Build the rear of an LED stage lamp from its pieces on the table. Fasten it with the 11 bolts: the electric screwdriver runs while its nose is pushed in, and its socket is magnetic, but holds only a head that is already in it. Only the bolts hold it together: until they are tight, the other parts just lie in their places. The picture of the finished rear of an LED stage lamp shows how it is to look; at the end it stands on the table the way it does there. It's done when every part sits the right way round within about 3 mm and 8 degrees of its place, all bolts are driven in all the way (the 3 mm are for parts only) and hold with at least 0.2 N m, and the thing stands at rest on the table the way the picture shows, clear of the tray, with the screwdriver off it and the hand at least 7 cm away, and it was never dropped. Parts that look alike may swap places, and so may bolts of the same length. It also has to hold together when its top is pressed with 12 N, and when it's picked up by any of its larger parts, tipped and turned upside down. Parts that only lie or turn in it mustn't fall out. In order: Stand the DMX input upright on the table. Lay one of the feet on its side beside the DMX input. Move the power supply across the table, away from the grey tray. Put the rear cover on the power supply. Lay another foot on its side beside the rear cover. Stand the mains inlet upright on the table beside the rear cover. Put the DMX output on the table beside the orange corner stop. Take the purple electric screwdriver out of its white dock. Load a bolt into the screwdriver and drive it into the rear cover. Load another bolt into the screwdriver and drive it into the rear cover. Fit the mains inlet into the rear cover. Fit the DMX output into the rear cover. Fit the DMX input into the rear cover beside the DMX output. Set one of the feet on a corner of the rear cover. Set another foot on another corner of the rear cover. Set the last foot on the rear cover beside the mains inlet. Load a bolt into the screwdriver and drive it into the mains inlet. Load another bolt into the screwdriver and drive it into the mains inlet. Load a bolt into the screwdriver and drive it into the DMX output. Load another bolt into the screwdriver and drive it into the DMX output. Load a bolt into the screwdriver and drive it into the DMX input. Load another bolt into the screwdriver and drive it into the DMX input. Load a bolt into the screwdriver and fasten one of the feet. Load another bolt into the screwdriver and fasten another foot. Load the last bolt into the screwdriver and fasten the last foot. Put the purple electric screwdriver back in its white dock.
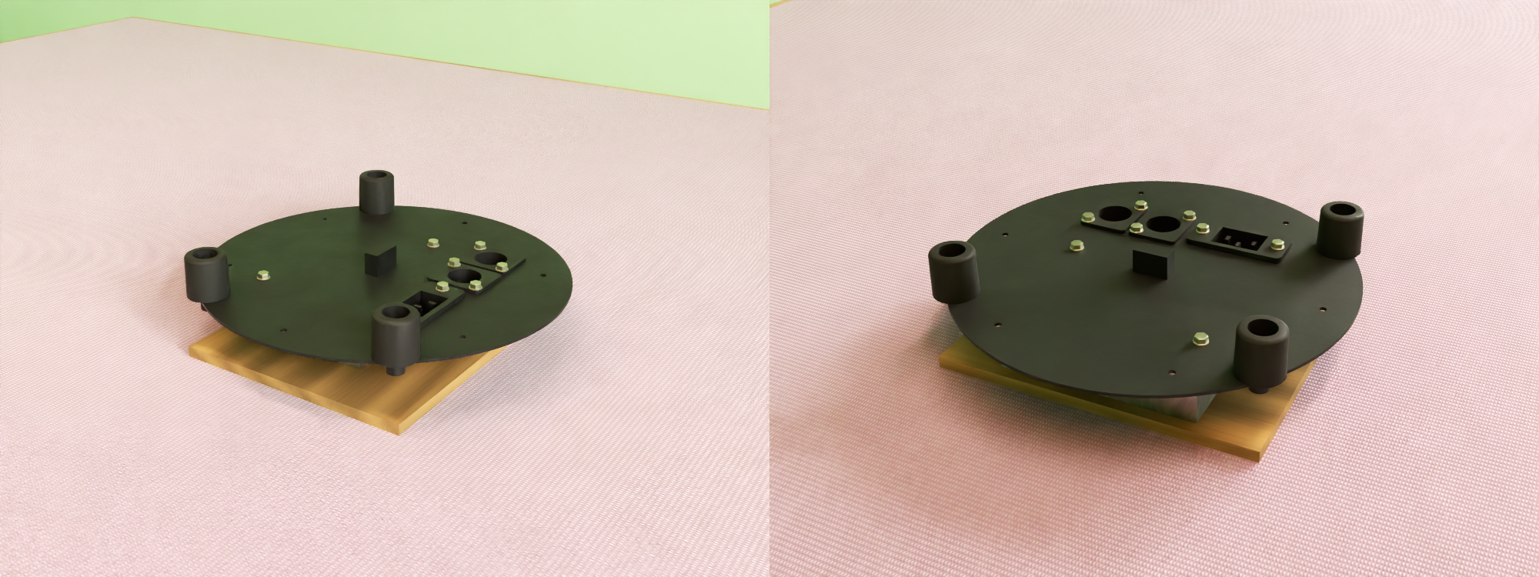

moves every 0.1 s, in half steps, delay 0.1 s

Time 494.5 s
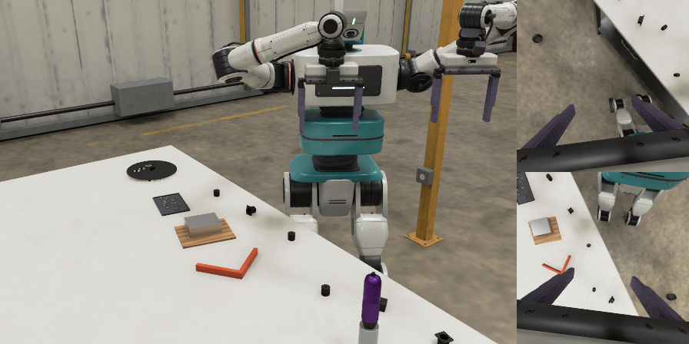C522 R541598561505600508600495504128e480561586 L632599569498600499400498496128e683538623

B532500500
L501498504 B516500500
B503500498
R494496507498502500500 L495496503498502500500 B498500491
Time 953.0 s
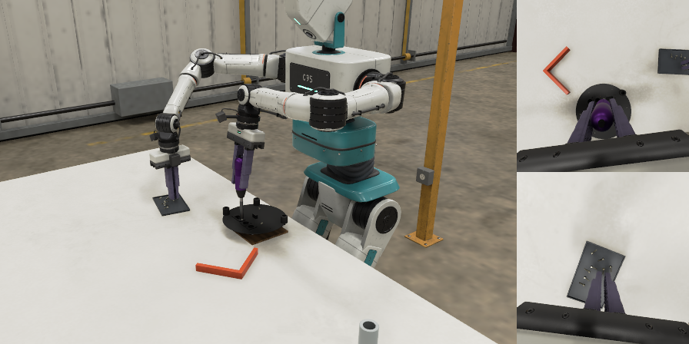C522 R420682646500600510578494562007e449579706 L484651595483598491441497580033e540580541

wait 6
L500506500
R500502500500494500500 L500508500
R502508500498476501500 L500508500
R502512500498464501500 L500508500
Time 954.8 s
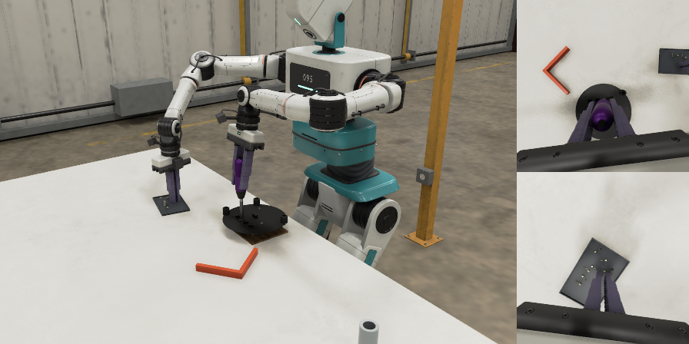C522 R420685646498600509565495576003e449581706 L484652595483598491441497580033e540580541

hold
hold
hold
hold
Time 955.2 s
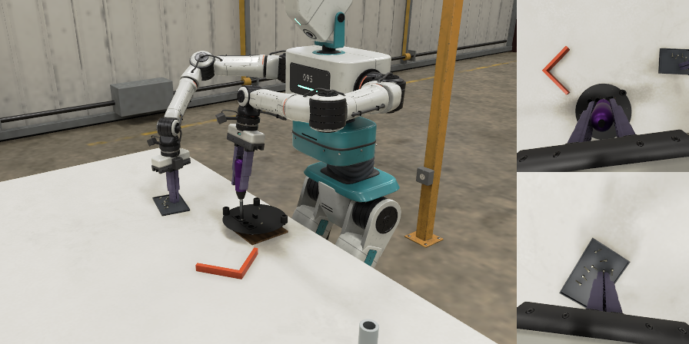C522 R420685646498600509565495576002e449581706 L484652595483598491441497580033e540580541

hold
L500510500
hold
hold
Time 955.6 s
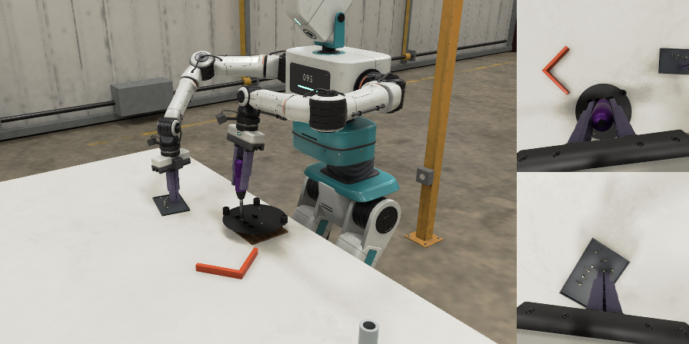C522 R420685646498600509565495576002e449581706 L484653595483598491441497580033e540580541

L502510500
hold
hold
hold
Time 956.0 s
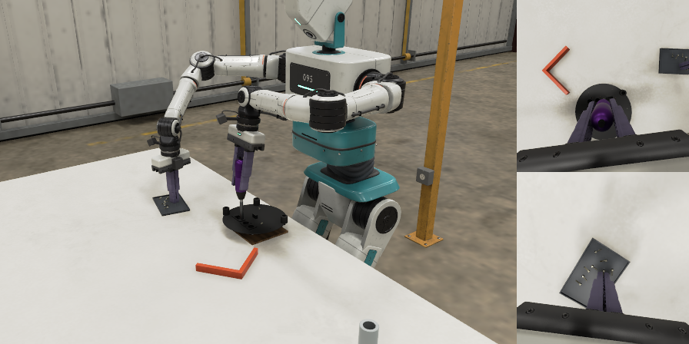C522 R420685646498600509565495576002e449581706 L484653595483598491441497580033e540580541

L500510500
hold
L500512500
hold
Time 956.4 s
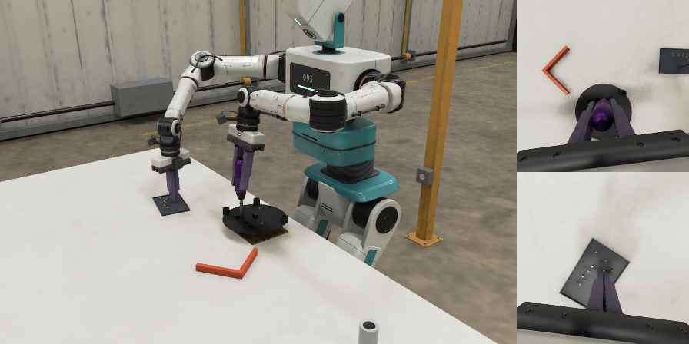C522 R420685646498600509565495576002e449581706 L484653595483598491441497580033e540581541

hold
hold
hold
hold
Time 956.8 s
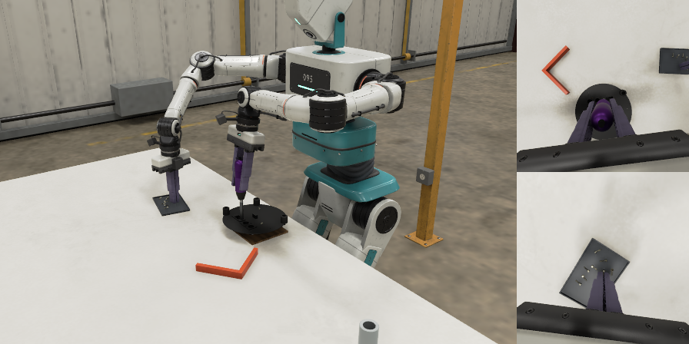C522 R420685646498600509565495576002e449581706 L484653595483598491441497580033e540581541

L500512500
hold
hold
hold
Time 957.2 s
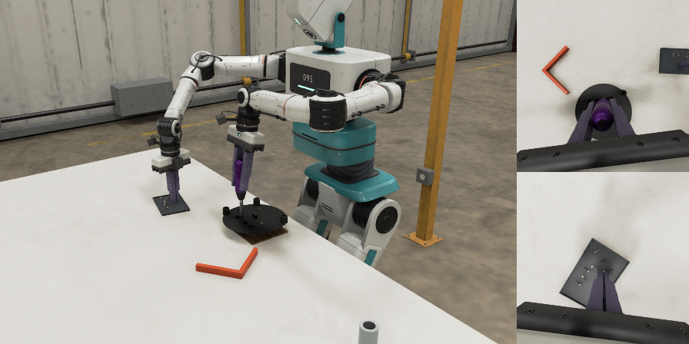C522 R420685646498600509565495576002e449581706 L484653595483598491441497580033e540581541

hold
hold
hold
hold
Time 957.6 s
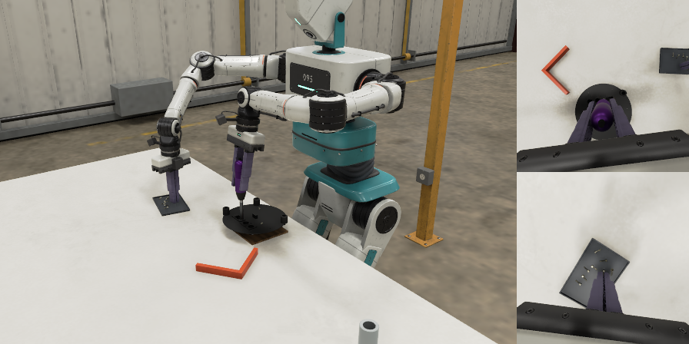C522 R420685646498600509565495576002e449581706 L484653595483598491441497580033e540581541

hold
hold
hold
hold
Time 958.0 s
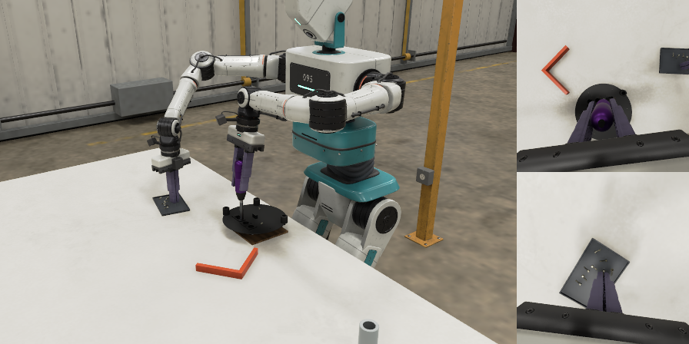C522 R420685646498600509565495576002e449581706 L484653595483598491441497580033e540581541

hold
hold
hold
hold
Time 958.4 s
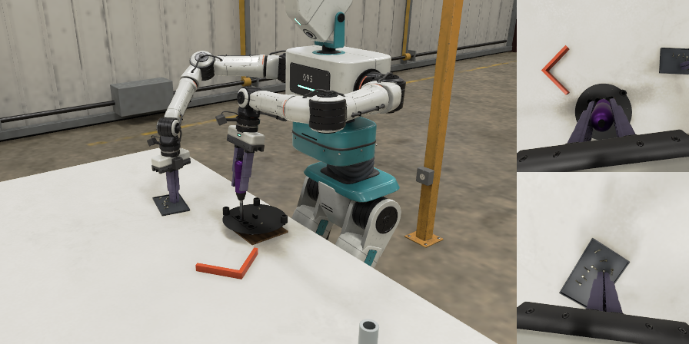C522 R420685646498600509565495576002e449581706 L484653595483598491441497580033e540581541

hold
hold
hold
hold
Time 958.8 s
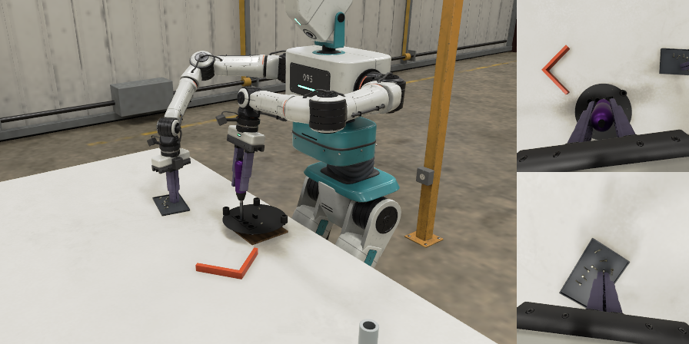C522 R420685646498600509565495576002e449581706 L484654595483598491441497580033e540581541

hold
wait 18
R500500500
R502488500
R502472499498498500500
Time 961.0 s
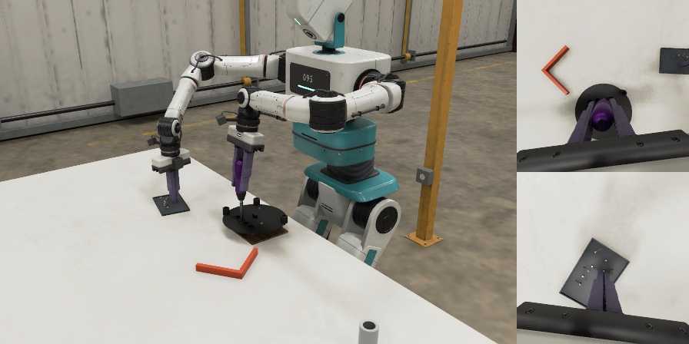C522 R421683646498600509565495576002e449581707 L484654595483598491441497580033e540581541

R514472493488478497500
R534480487474452496500
R543486482464438498500
R550492479461434501500
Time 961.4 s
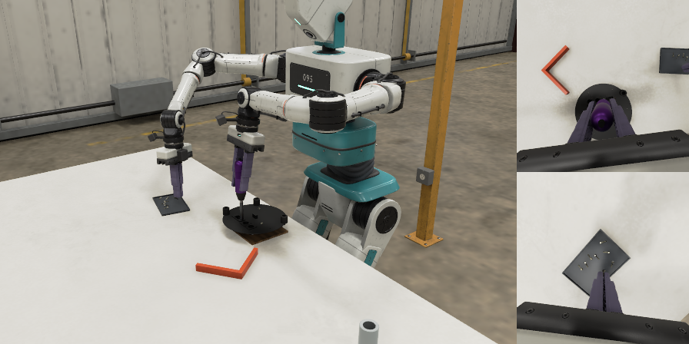C522 R427679642499600491539509592002e450580718 L484654595483598491441497580033e540581541

R553494478459434507500
R552492479456434512500
R550492481455434516500
R552492479454436520500
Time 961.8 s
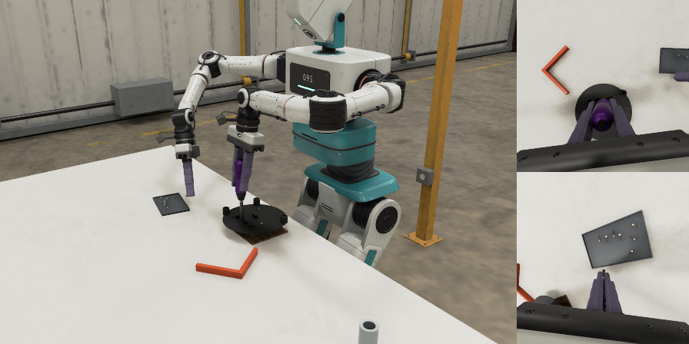C522 R440676637503592460488540591002e455586734 L484653595483598491441497580033e540581541

R552490479453440526500
R552486479450444529500
R550486481451450532500
R547488484455456535500
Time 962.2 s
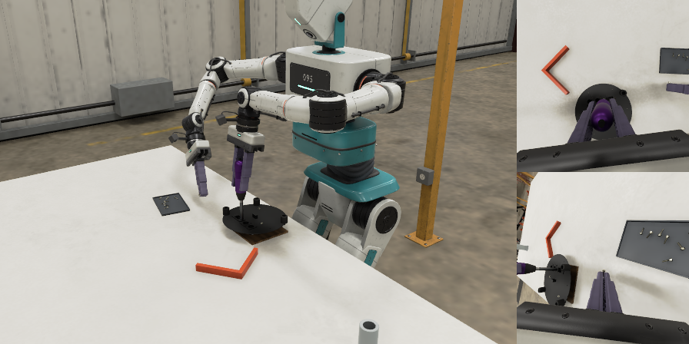C522 R455672634508570429439560552002e462594745 L484654595483598491441497580033e540581541

R544490486459460535500 L500502500
R540490487459464535500 L502490500
R538488488458466537500 L501478502
R540486489455470541500 L498464518
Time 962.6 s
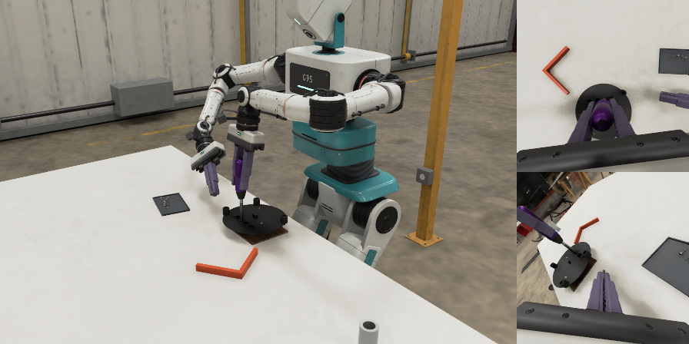C522 R464670633513551415417552519002e468603751 L484651595483598491441497580033e540580541

R543486485455472543500 L489452537
R544488486452474546500 L483456556
R546486486449476550500 L476462575
R544486490454482549500 L475464589
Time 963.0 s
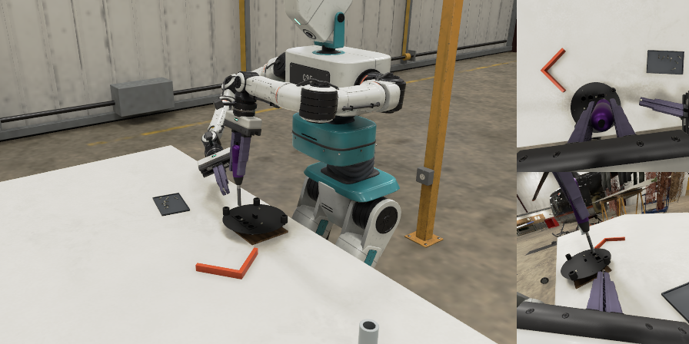C522 R476667631518519404403516485002e477615754 L480641609484598491441498580033e532575549

R534490494461488542500e536548502 L477460595
R524496495473494528500 L481464590
R513498497487498513500 L482478574
L488492549
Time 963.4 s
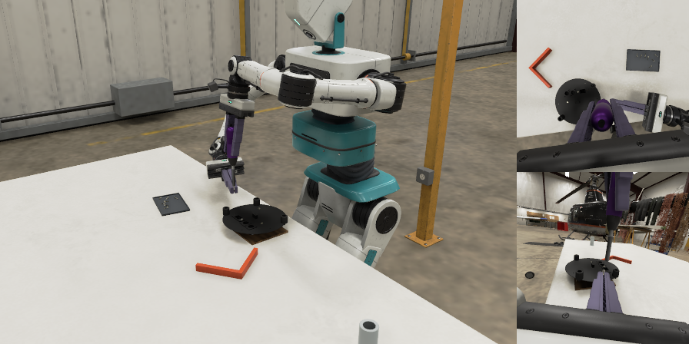C522 R481667631520506402402496480002e483623754 L475635627484598491441498580033e521571565

L497506522
L501512504
hold
hold
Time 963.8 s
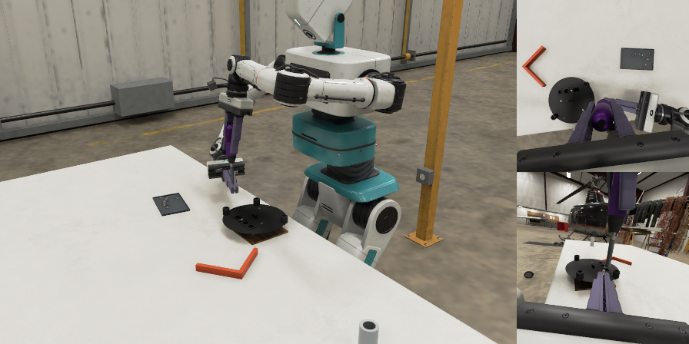C522 R481667631520506402402496480002e483623754 L475637629483598491441497580033e520571567

hold
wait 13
L502502500
L505504503
L507506504
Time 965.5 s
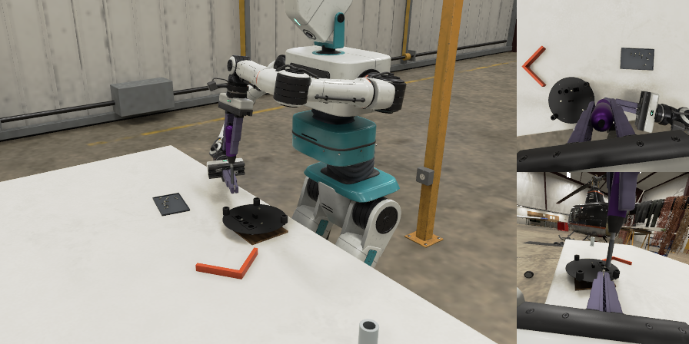C522 R481667631520506402402496480002e483623754 L476638629483598491441497580033e520572567

L507506504
L506506501
L502506500
L500504500
